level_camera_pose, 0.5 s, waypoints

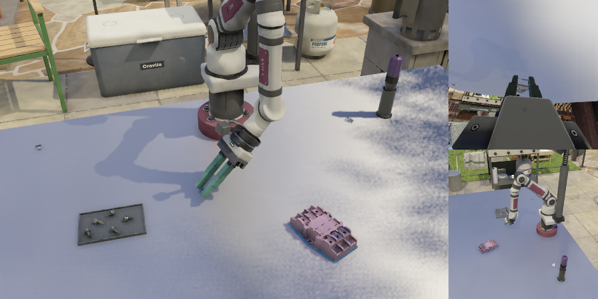R -57 705 802, -63 73 -28, 45 5 -89, 22. Camera 744, -1 59 80, 100 1 0
R486676450437573472545505411022

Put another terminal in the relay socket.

R486680450435566463558512419020
